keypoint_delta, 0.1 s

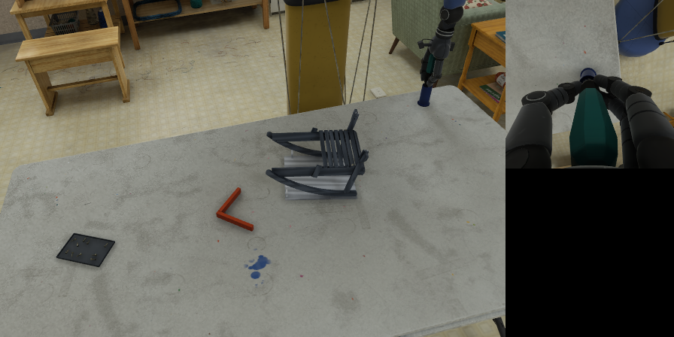R 629 923 1517, -10 100 1, 5 -1 100, 18, tips 0 -24 176, 15 16 177, -15 18 177. Base. Camera 1038, -5 66 75, 100 7 0

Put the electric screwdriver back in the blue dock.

R499504500501500514500500484t500521491i500483492m500483493
